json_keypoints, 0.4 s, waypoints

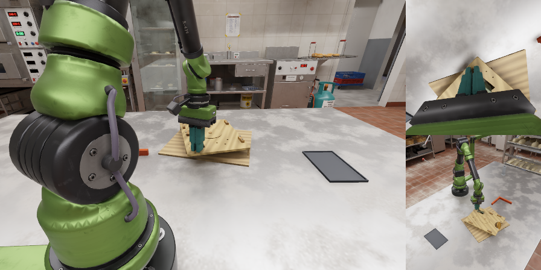R 310 -118 49, -5 2 -100, 47 89 0, 6. Camera -174 -122 314, 90 -2 -43, -3 -100 -1
{"arm": {"points": [316.5, -120.9, 169.2, 304.3, -129.6, 49.4, 316.5, -106.5, 49.4]}}

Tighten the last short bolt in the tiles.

{"arm": {"points": [317.0, -120.9, 167.2, 303.6, -124.7, 47.3, 321.5, -107.0, 47.4]}}
